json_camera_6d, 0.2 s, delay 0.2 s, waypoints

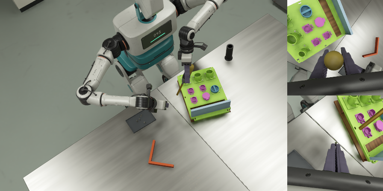R 122 53 1829, 50 7 87, 86 12 -50, 2. L 228 -89 1727, 10 79 61, -16 62 -77, 35. Base. Camera 1663, -14 -52 -85
{"right": {"position": [0.122, 0.053, 1.829], "rotation": [0.145, -0.989, 0.002, 0.856, 0.125, -0.501], "gripper": 0.002}, "left": {"position": [0.228, -0.089, 1.727], "rotation": [0.982, 0.024, -0.185, -0.160, 0.617, -0.770], "gripper": 0.035}, "base": [0.000, 0.000, 0.000]}

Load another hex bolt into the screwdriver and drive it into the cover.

{"right": {"position": [0.160, 0.027, 1.822], "rotation": [0.430, -0.797, -0.425, 0.688, 0.594, -0.417], "gripper": 0.000}, "left": {"position": [0.228, -0.090, 1.726], "rotation": [0.982, 0.026, -0.186, -0.163, 0.616, -0.770], "gripper": 0.024}, "base": [0.000, 0.000, 0.000]}
